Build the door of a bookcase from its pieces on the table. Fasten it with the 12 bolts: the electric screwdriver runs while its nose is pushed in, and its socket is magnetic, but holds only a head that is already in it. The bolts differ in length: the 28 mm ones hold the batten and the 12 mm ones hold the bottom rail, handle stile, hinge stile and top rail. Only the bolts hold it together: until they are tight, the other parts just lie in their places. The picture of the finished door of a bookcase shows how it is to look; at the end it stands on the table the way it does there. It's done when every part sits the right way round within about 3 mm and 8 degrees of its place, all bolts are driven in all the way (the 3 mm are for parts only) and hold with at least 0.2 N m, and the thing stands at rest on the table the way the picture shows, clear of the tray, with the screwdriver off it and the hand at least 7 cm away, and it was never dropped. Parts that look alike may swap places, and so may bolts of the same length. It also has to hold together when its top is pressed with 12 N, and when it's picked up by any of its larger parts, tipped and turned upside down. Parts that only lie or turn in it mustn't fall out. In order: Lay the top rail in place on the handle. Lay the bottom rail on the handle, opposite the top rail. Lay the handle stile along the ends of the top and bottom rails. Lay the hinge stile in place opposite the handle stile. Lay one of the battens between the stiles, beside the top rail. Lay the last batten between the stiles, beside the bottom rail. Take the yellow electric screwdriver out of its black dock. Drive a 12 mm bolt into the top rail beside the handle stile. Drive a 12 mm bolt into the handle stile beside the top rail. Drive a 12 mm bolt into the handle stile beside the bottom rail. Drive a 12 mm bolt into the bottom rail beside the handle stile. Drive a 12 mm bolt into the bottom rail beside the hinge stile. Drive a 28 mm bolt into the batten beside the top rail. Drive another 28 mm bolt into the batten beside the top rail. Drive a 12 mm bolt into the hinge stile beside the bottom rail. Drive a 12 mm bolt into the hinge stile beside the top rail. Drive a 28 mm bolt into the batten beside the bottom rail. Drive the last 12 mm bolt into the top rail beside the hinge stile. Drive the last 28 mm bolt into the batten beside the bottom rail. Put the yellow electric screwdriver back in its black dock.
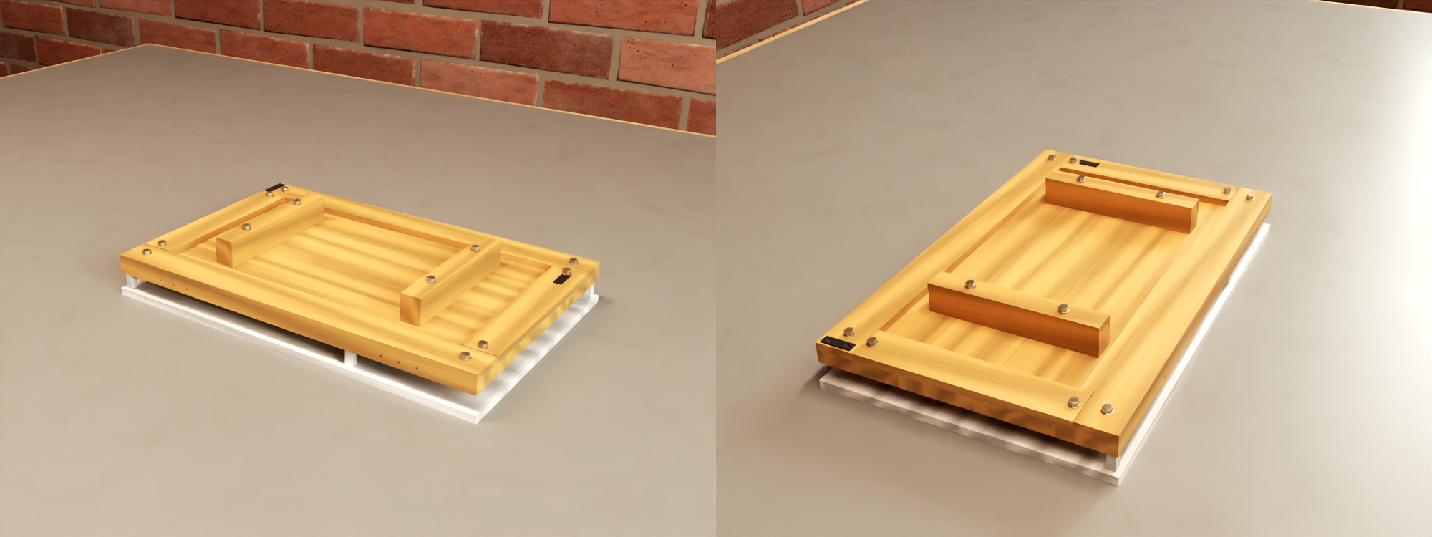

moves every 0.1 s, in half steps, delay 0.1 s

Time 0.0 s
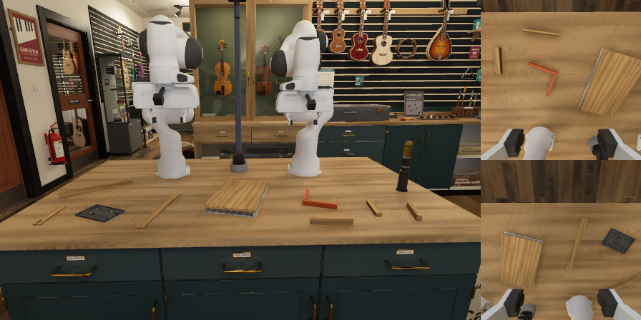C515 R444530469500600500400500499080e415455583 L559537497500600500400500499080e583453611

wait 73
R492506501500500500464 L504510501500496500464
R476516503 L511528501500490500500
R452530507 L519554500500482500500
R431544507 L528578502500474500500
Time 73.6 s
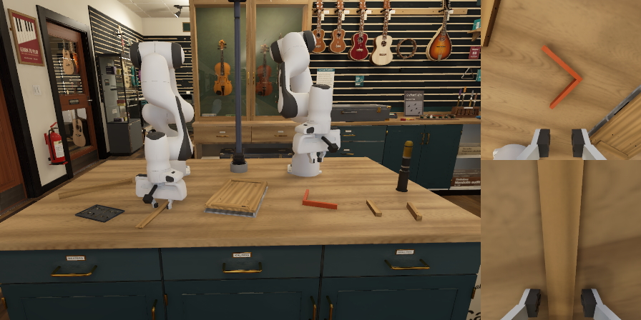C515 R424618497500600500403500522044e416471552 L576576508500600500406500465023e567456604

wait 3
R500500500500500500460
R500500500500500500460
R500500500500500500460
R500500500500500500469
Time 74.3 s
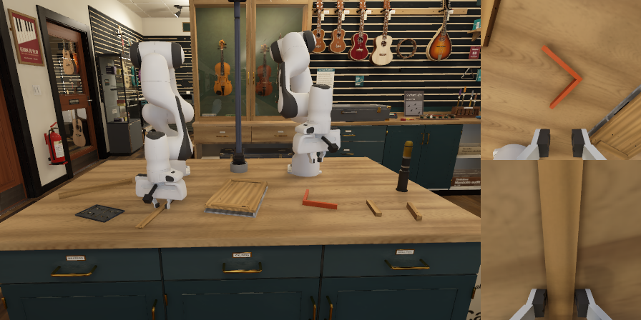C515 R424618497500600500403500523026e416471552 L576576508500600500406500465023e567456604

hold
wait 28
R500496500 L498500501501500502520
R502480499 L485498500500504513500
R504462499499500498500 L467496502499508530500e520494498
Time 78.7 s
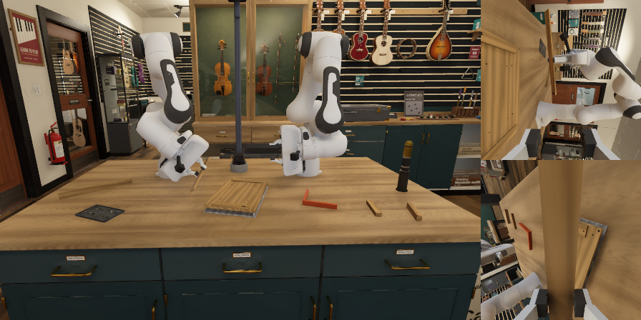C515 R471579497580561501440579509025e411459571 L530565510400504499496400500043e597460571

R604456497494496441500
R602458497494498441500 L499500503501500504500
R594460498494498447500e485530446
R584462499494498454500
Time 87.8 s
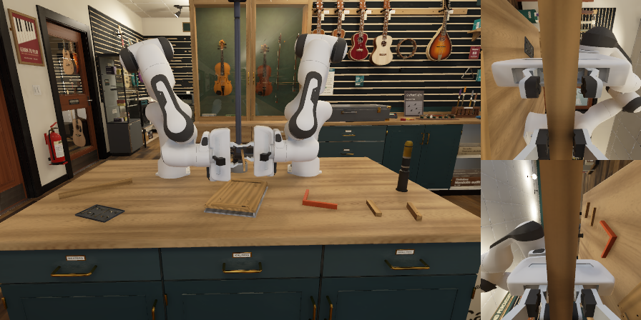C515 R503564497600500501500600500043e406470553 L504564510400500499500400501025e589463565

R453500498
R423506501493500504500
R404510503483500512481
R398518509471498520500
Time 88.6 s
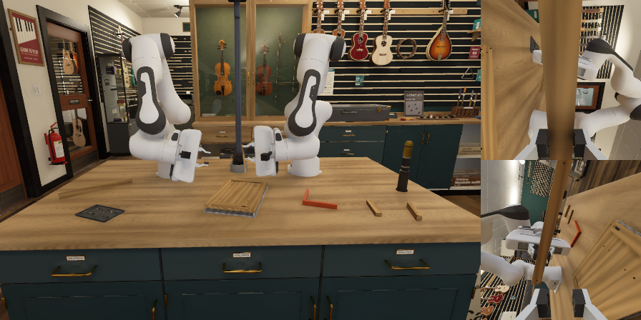C515 R467570501597524500477591465024e404460569 L506567511401513500487401502025e587461570

R396526516458484532500 L530552535489504424500
R396526516460482532500 L537560537487506412500
R400524517462482531500 L541560535488508407500
R415522516469482527500 L536550528489508420500
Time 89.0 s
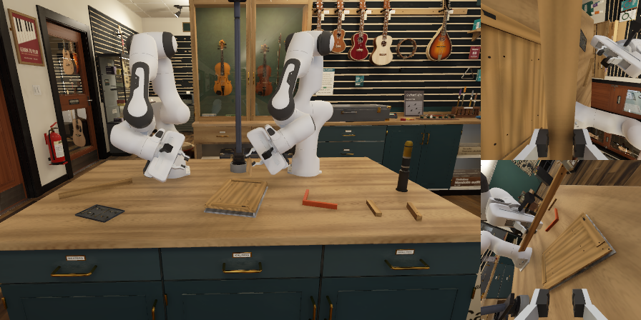C515 R445576504589545500465569437024e405457577 L513579519425567501434426511025e579456586

R428518512474482523500 L533540523492508433500
R434516510477484520500 L529536520494508441500
R442514508480486517500 L524532517495506451500
R448514508484488516500 L517530515494506462500
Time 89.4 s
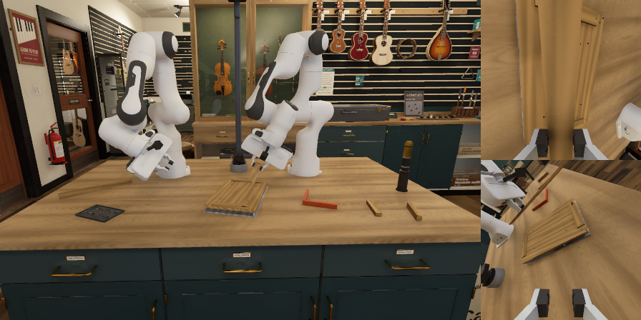C515 R429580507581559501465550421024e405456580 L520587523464593500408465519025e577456587

R454512508486488515500 L516530516495506466500
R454510506486488515500 L515528514498506467500
R447512506484486516500 L517532514499506469500
R428518512478480522500 L517544514499506471500e489512466
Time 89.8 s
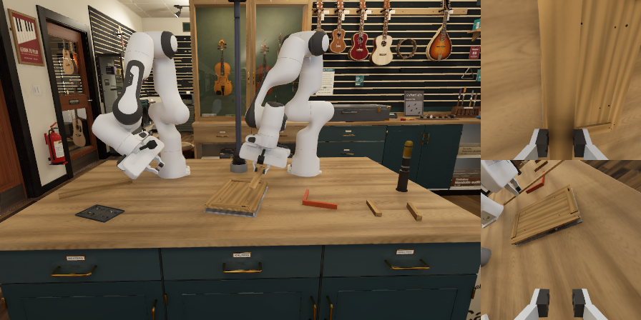C515 R418582509574568501469535412024e404456581 L524594526488599500403489523025e577457583

R409520516473472527500 L516554512500504473500
R397522518472468530500 L511558507500504481500
R396522516474466531500 L505550503499502492500
R394522517474466531500 L503536503
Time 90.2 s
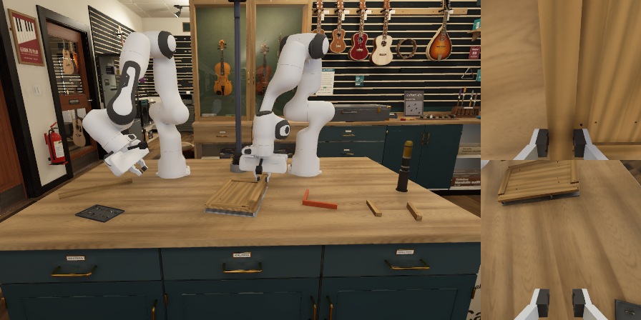C515 R399586512560580501484513402024e403456583 L526604528500600500403500525025e572461573

R394522517477464533500 L501520502
R394526517479462532500 L500508500
R396526516481460531500
R396526516485460532500
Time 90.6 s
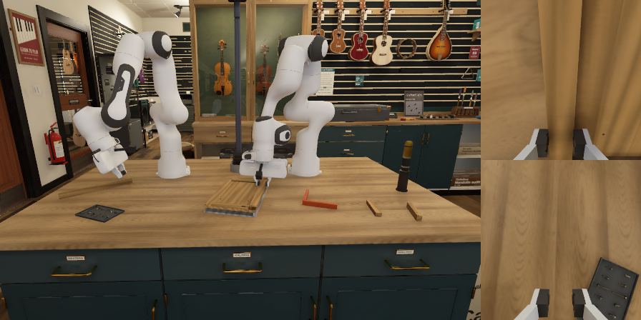C515 R376591516540592500511495401024e398456582 L526607528500600500403500525025e571463571

R396526516487460533500
R394530517487460533500
R392530517489460531500
R402528514492462528500e453516490
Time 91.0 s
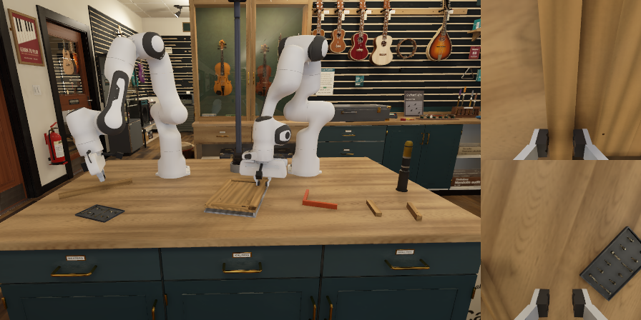C515 R354597519518598500542492410024e391459579 L526607528500600500403500525025e571463571

R415524510496466527500
R435520508496474522500
R452518507499480515500
R468512506499488511500
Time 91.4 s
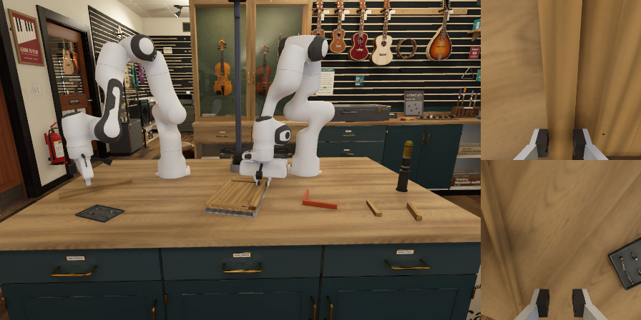C515 R339601521504600500561498421024e383462577 L526607528500600500403500525025e571463571

R482508504500494506500
R494504500499498504500
R498502501
hold
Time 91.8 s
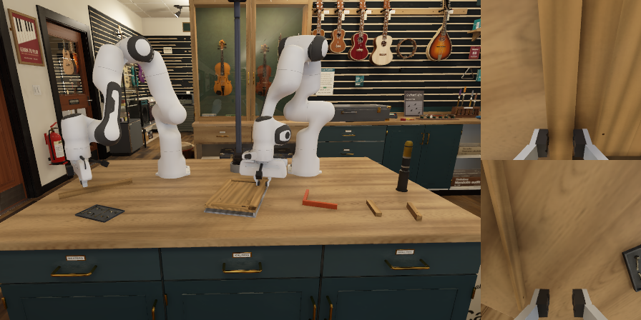C515 R336602522500600500563500423024e382463576 L526607528500600500403500525025e571463571

hold
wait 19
L498504501
L496512501502502499500
L496514501
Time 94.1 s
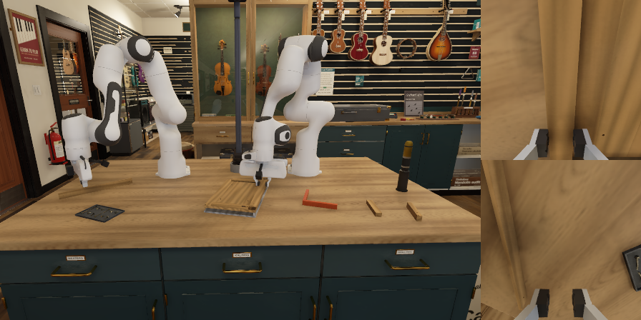C515 R336602522500600500563500423024e382463576 L525609528500600501403500525025e571463570

L496510501
hold
L498504501
L498504501
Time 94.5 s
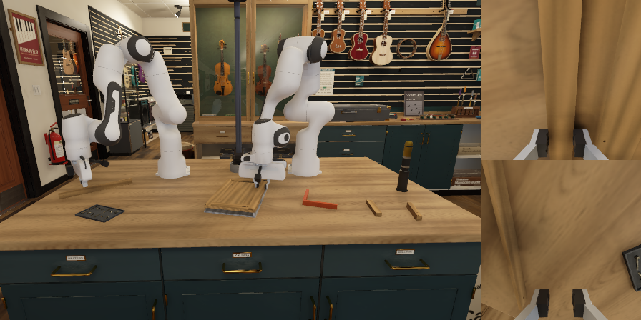C515 R336602522500600500563500423024e382463576 L525610528500600501403500525025e570464568

L500506500
L500504500
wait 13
L500500500
hold
L498500501500500500514
L498500501500500500510
hold
hold
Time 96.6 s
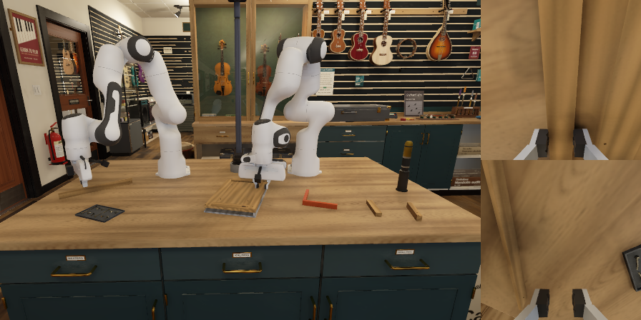C515 R336602522500600500563500423024e382463576 L525610528500600501403500525025e569465568

hold
hold
hold
hold
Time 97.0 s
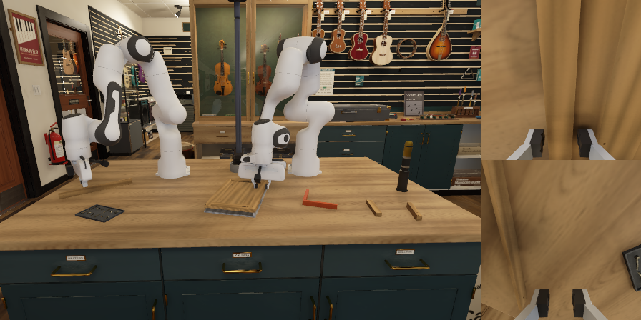C515 R336602522500600500563500423024e382463576 L524610528500600501403500525035e569465568

hold
hold
hold
Le492498507
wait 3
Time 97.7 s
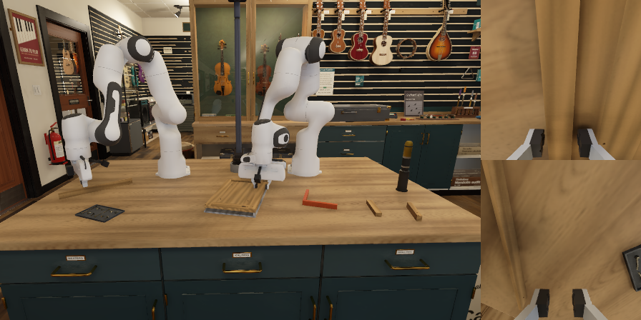C515 R336602522500600500563500423024e382463576 L525610528500600501403500525035e568465569

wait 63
R499500503500500500503
R493504517
R487508533
R482512548500500500495
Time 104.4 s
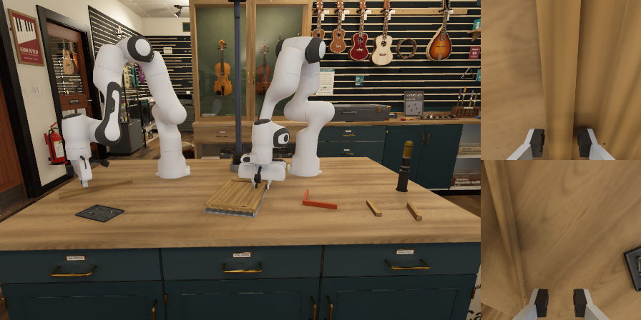C515 R335603524500600500563500423027e381462577 L524610528500600501403500525035e568465569

R478514555
R476518558
R480518550
R488518535
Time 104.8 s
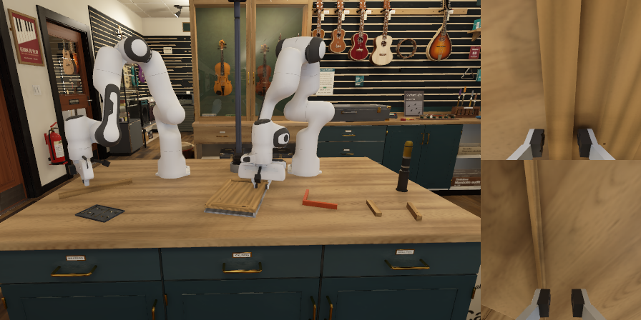C515 R331607537500600500564500423022e378463580 L525610528500600501403500525035e568465569

R492518521
R495522512
R496522508
R499522503
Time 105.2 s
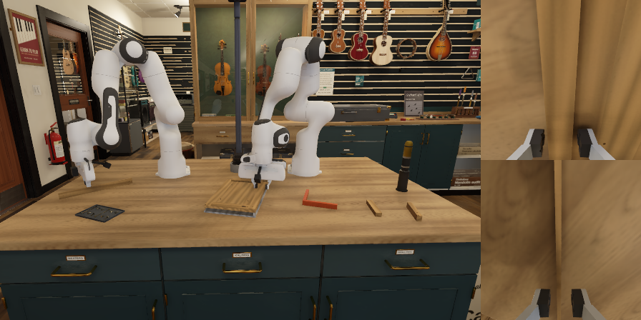C515 R329611540500600500563500423022e374465579 L524610528500600501403500525035e568465569

R501522502
R500518500
R500514500500500500478
hold
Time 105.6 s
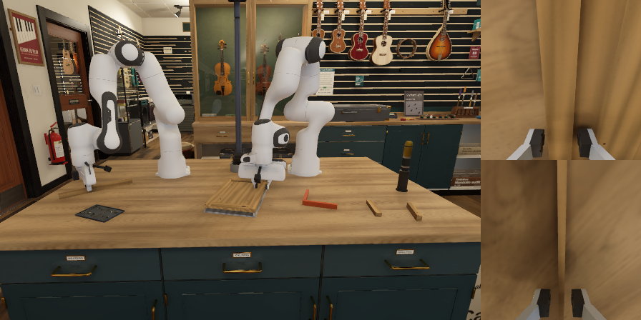C515 R329615540500600500564500423022e371468577 L525610528500600501403500525035e568465569

hold
hold
hold
hold
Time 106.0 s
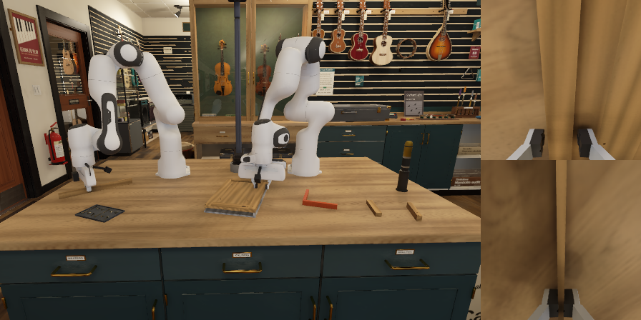C515 R329615540500600500564500423004e371468576 L525610528500600501403500525035e568465569

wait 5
Re482502522
hold
hold
R500500500
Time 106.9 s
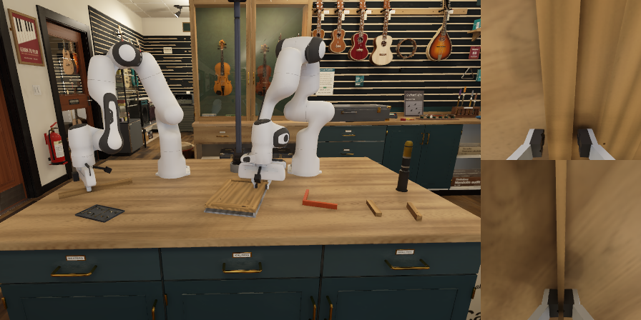C515 R329615540500600500564500423004e369468579 L525610528500600501403500525035e568465569

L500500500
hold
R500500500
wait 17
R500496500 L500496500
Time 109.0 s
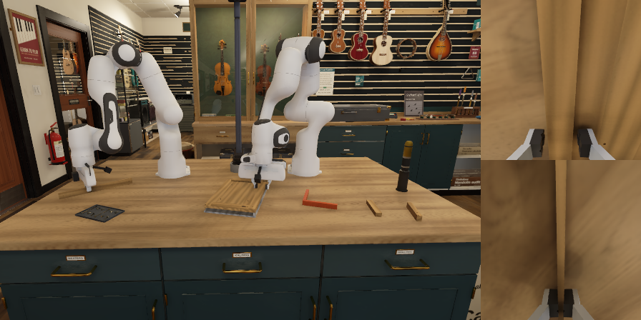C515 R329615540500600500564500423004e369468579 L525610528500600501403500525035e568465569

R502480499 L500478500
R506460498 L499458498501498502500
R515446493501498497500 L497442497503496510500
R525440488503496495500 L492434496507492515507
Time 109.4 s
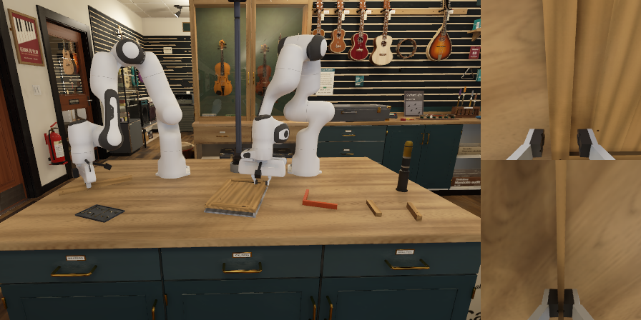C515 R331608540500600500564500423005e375464583 L524602528497600501403497524035e573461575

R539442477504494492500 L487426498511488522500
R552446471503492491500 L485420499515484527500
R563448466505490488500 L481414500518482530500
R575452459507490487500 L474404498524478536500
